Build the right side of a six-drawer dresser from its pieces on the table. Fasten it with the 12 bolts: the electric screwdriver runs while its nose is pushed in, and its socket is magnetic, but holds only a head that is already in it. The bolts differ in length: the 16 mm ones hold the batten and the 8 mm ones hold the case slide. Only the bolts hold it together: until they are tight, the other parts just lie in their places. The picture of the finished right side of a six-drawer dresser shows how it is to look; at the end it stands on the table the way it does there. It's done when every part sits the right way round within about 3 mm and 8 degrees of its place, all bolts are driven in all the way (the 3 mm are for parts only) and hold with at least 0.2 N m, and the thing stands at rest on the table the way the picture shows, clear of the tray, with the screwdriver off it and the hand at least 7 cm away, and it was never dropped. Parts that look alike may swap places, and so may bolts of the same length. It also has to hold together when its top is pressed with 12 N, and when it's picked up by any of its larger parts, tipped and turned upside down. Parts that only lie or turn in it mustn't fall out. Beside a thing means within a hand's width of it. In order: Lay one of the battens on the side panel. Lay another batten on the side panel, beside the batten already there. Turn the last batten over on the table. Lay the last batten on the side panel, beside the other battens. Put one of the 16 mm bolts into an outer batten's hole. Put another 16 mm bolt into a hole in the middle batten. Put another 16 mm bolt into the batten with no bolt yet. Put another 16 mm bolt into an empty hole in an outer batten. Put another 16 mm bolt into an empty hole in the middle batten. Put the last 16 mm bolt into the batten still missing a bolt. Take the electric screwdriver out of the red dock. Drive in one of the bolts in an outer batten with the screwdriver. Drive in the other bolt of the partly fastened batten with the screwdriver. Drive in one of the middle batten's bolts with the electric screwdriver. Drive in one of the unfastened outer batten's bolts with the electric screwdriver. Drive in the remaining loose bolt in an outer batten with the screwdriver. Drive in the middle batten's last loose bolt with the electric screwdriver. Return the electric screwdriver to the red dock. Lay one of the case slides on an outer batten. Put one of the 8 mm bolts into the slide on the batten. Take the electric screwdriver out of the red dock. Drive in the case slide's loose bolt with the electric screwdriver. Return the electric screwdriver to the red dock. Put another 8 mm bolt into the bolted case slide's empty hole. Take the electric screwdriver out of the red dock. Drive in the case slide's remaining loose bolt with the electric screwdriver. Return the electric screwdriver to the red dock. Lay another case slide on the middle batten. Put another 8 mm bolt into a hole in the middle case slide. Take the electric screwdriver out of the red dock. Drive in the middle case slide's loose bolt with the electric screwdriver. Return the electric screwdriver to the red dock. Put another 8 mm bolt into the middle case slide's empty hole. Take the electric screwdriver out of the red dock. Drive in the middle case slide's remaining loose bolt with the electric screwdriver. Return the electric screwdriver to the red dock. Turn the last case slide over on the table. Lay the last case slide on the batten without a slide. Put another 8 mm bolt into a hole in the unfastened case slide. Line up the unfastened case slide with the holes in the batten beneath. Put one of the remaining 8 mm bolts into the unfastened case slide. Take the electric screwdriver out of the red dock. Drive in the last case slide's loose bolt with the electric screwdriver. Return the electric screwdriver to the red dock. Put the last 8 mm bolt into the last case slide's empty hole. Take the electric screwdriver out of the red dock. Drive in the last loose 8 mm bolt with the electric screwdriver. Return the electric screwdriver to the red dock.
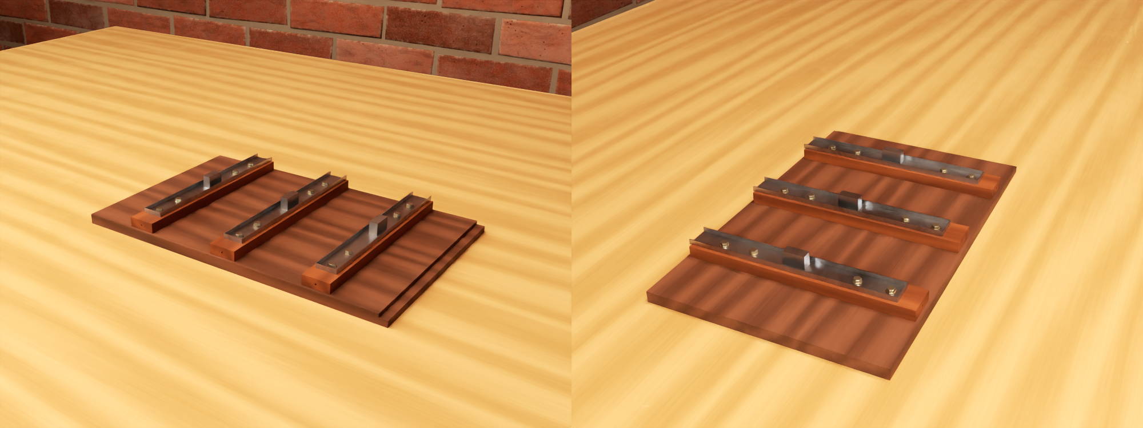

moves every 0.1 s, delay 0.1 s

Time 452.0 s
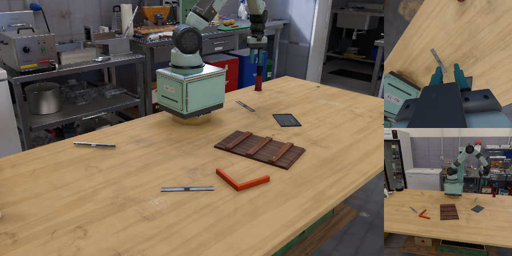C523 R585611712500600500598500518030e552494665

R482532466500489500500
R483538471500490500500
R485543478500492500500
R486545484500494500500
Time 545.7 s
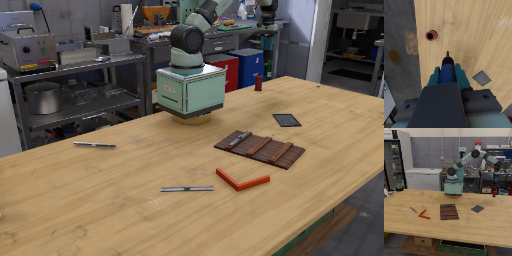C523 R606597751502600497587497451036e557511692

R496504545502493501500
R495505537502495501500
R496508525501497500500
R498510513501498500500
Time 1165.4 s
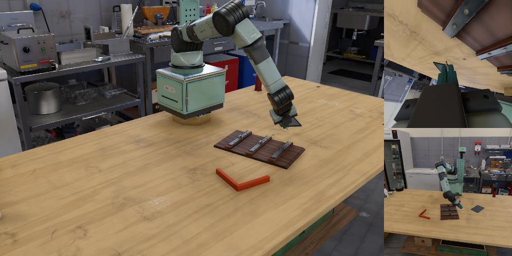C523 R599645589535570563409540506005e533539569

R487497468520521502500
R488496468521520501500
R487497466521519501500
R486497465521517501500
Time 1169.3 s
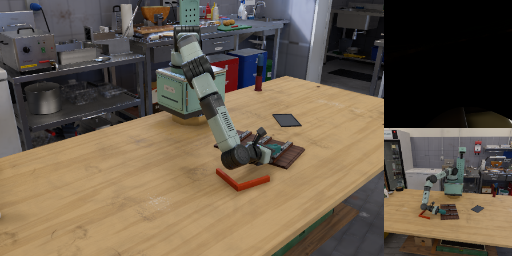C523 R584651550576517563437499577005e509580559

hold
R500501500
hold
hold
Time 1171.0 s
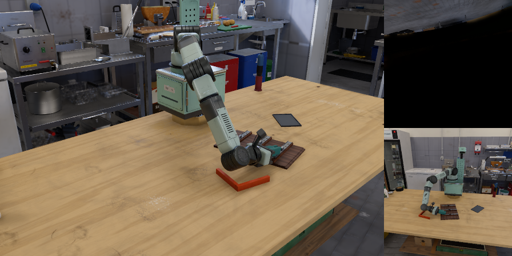C523 R584652551576517563437499577005e509581559

R500501500
hold
hold
hold
R500501500
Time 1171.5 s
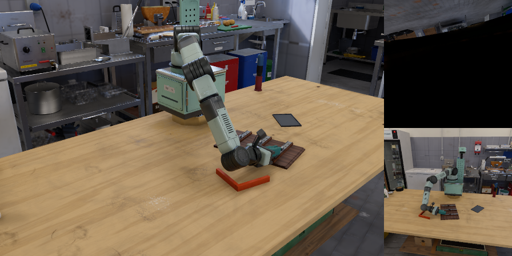C523 R584652551576517563437499577005e509582559

hold
R500501500
hold
hold
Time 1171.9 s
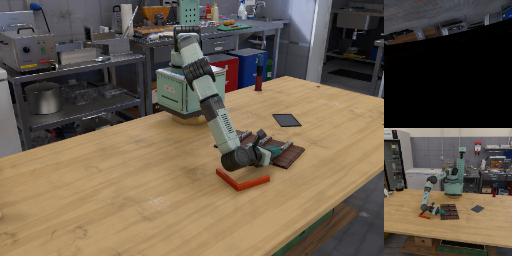C523 R584652551576517563437499577005e509582559

hold
hold
hold
hold
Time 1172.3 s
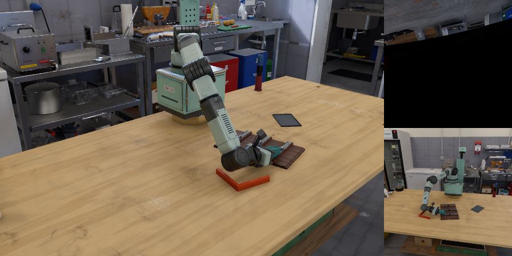C523 R584652551576517563437499577005e509582559

hold
Re504499500
R500501500500500500509
hold
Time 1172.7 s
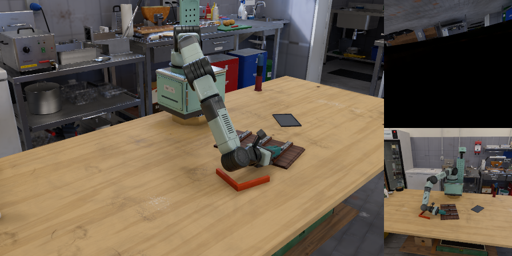C523 R584652551576517563436499577005e510582560

R500501500500500500515
R500501500500500500511
hold
hold
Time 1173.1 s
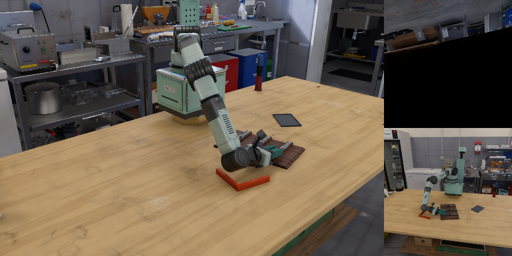C523 R584653551576516563436499577016e510582560

R500499500
R500498500
R500497500
R500495500
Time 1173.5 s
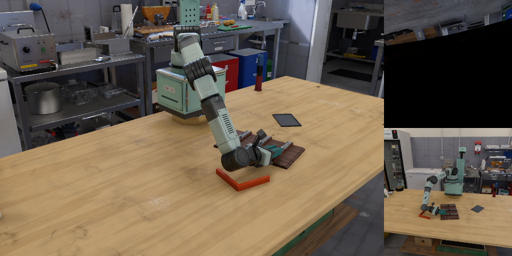C523 R584652551576516563436499577016e510581559

R500494500500500500510
R500495500
R499497500
R499498500
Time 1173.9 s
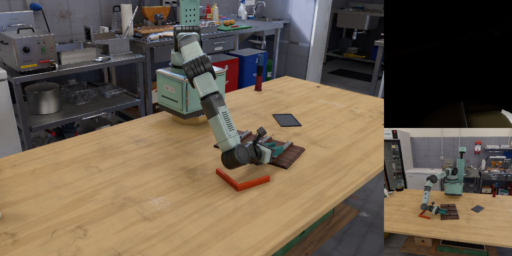C523 R584650551576517563437499577026e510579559

R500499500
hold
hold
hold
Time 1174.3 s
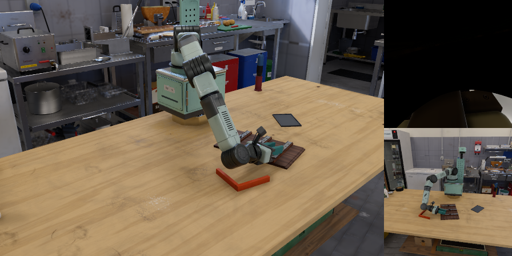C523 R584650551576516563436499577026e510579559

hold
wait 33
R500494501499500501500
R499483502
R499478502492497501500
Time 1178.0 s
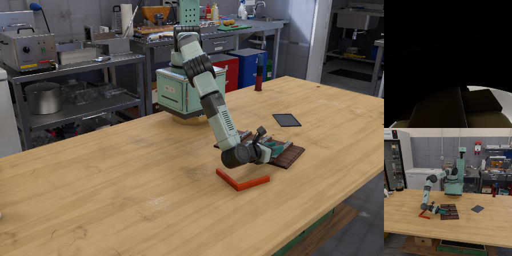C523 R584649551576517563436499577026e509577559

R501480501483493503500
R502487501477488505500
R501494501474485505500
R500500501475483505500
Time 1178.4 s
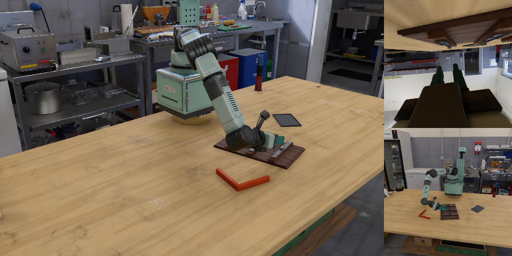C523 R584641551566538565427515566026e514557559

R499504500476482505500
R500505501477480505500
R499504501479477506500
R499503501481476506500
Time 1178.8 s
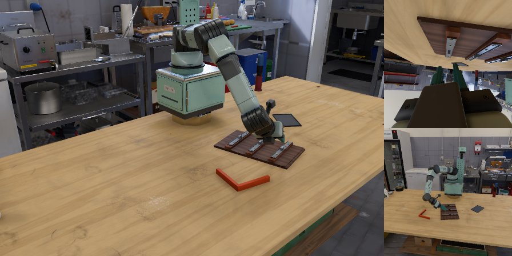C523 R584642552548562563412527540026e521549562

R498503500483475506500
R498502500485474507500
R498502500487473508500
R498502500489472508500
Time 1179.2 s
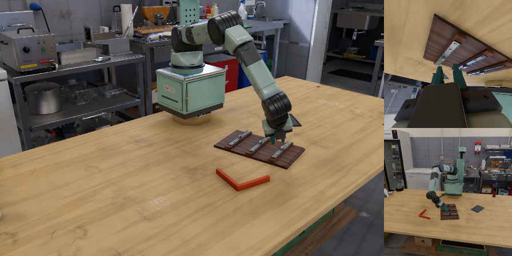C523 R583643552514582555403523492026e537543569

R498502500491471509500
R498505500493473509500
R499508500495475509500
R499512500497479508500
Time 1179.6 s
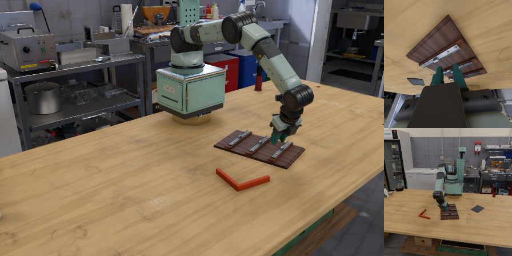C523 R582644551483588544413507451026e549546576

R500516500499485506500
R499516499500491504500
R499513499
R500508500
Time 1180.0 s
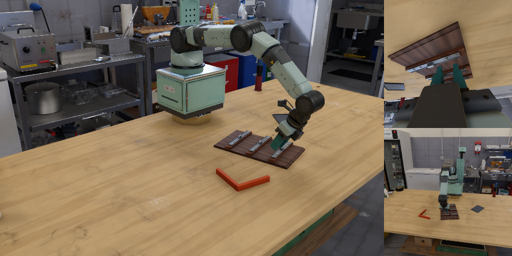C523 R582651551467587538424500435026e554554578

R500503500
R500501501
hold
hold
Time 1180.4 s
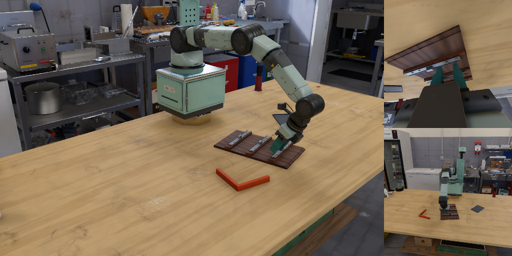C523 R582652551468587538424500435026e554555578

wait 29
R500500500500500500493
hold
R500500500500500500494
hold
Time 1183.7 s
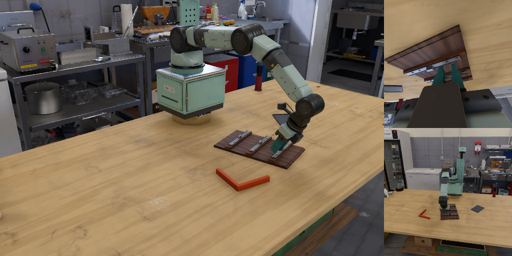C523 R582652551468587538424500435016e554555578

hold
R499503501500498500500
R498505502500496500500
R499507502500496500500
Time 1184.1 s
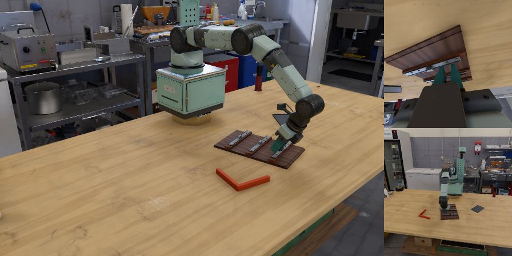C523 R581653552466587537426500433016e554555578

R500506500
R501504500
hold
R500500500
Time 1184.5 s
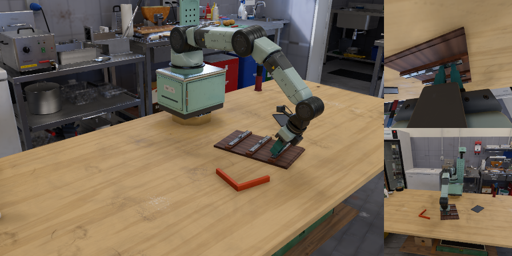C523 R581655552466587536427500431016e555556578

hold
hold
hold
R500501499
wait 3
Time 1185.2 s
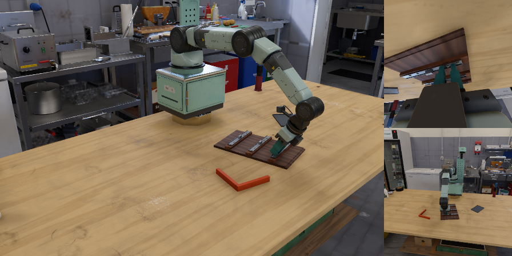C523 R581655552466587536427500431016e555557578

hold
hold
R500500500500500500496
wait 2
R500500500500500500497
hold
R500500500500500500497
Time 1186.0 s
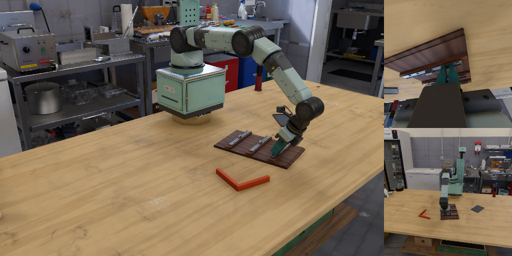C523 R581655552466587536427500431008e555557578

hold
hold
hold
hold
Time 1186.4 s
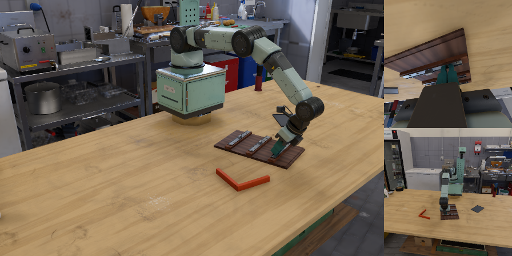C523 R581655552466587536427500431006e555557578

hold
hold
hold
hold
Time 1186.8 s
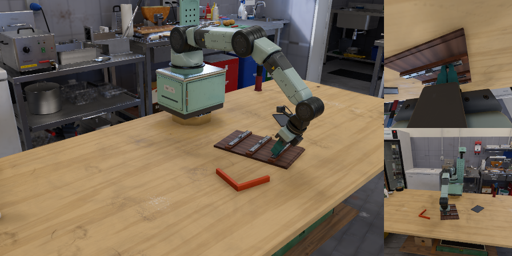C523 R581655552466587536427500431006e555557578

hold
R500499500
R501498500
R501498500
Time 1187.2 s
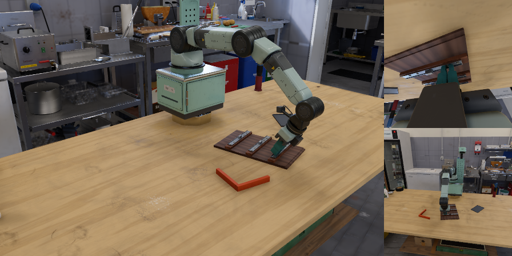C523 R581655552466587536427500431006e555557578

R500497500
R500496499
R500496499
R501496500
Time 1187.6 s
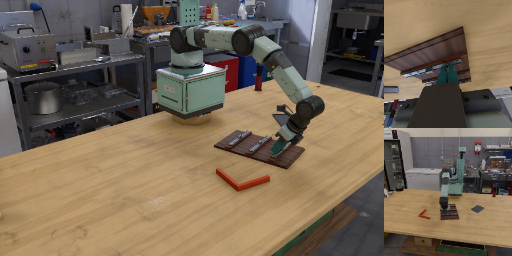C523 R582654551466587536427500431006e555556578

R500497500
hold
hold
hold
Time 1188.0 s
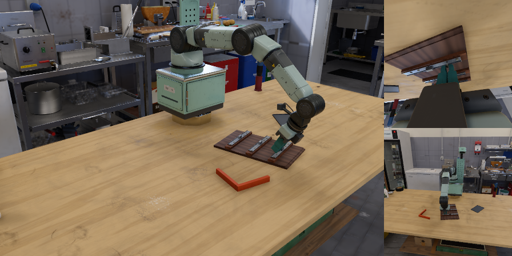C523 R582653551466587536427500431006e555555578

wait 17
R501494502
R503485506501501499500
R509480519502504498500
R516482534503507496500
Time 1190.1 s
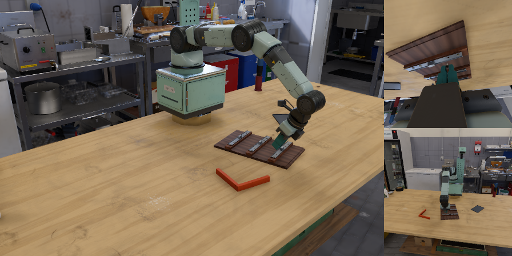C523 R583647555468587538426502433006e554549579

R521487545505509495500
R523492549507511496500
R524495552508511497500
R523495553510511498500
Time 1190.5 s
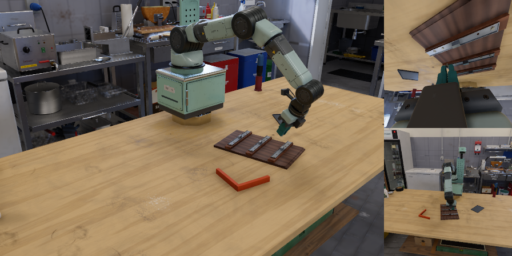C523 R593643576480584550417512446006e555540583

R521496551512511500500
R521496550513511501500
R521498550514510503500
R522501551515509505500
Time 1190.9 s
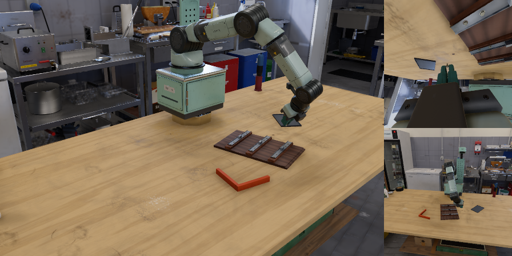C523 R602642598488573567409519463006e557541584

R522503552516508507500
R520505549515507509500
R520507550516506511500
R519509548516505512500
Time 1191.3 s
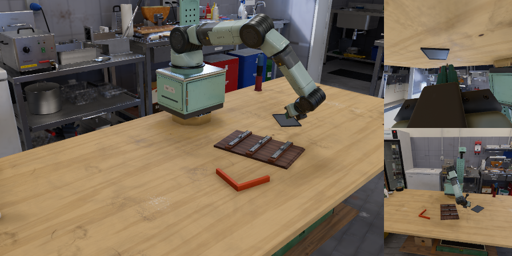C523 R611644621487554583404513477006e565553588

R516512542514503511500
R513517538512502511500
R509518527508501508500
R505518516504500504500
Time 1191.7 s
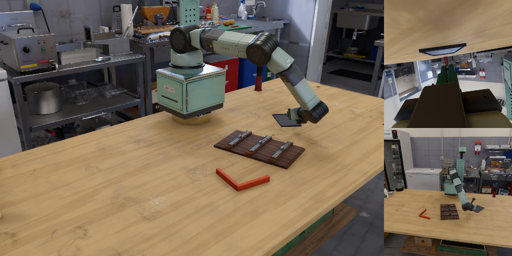C523 R617650637483537591402501481006e571570594

R502516508502500502500
R500513503
R499508499500501500500
hold
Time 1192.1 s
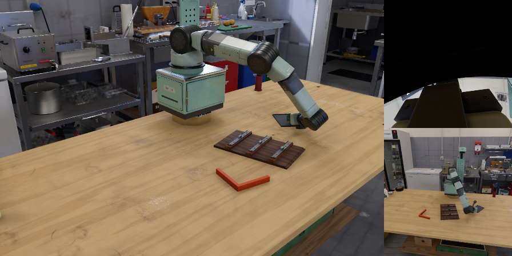C523 R617656639482535592402500481006e572577596

hold
hold
R500500500
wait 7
R500501500
R500503500501500500500
R500504500
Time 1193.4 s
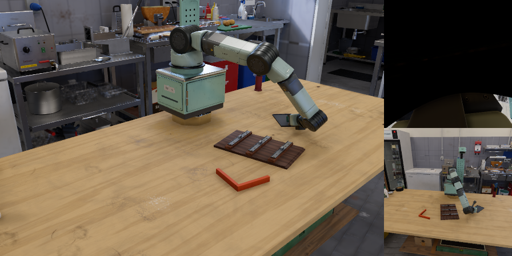C523 R617656638483535592402500482006e572578596

hold
hold
R500500500
hold
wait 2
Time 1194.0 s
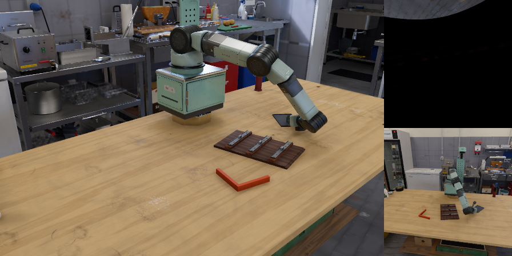C523 R617657638483534592402500481006e572578596

hold
hold
R500501500500500500506
hold
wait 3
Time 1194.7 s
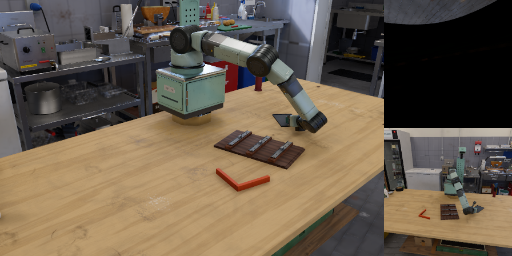C523 R617657639483534592402500481012e572578596

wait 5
R500498500
R500495500
R500492500500500500514
R499490500
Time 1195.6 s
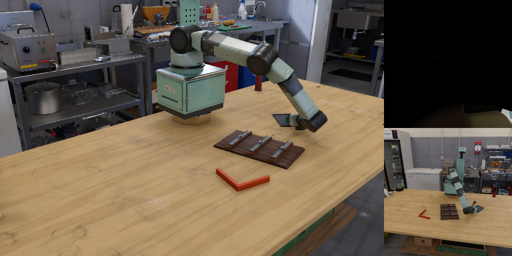C523 R617655639483534592402500482012e572576596

R499491500
hold
hold
hold
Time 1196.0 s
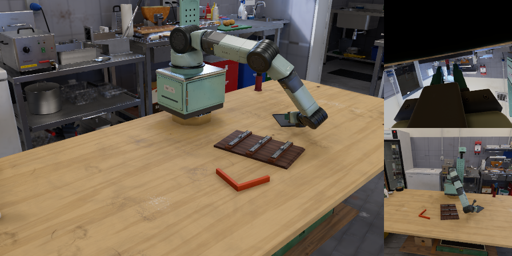C523 R617653638483534592402500481026e572574595

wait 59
R500499500
R500495499500498500500
R501491497500497500500
R502497497500497500500
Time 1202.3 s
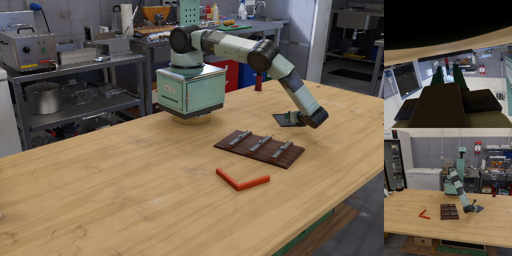C523 R617651638480534592402500479026e572573596

R501506498500497500500
R500510499500497500500
R500508500
R500505500
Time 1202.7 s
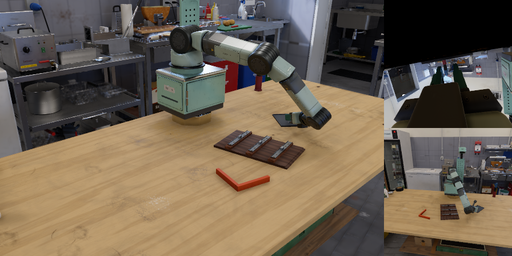C523 R617654637477534591403500475026e573578598

hold
R500500500
hold
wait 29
R500500500500500500496
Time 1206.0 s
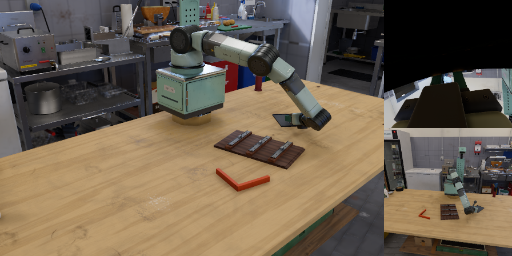C523 R617654637477534591403500475026e573578598

R500503500
R500506500500498500496
R500507501
R500506501500499500496
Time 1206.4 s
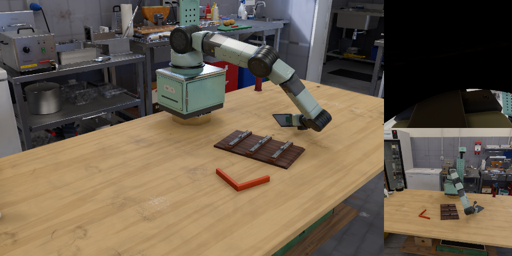C523 R617656638475534591404500474019e574581599

R500504500
R500502500500500500497
hold
hold
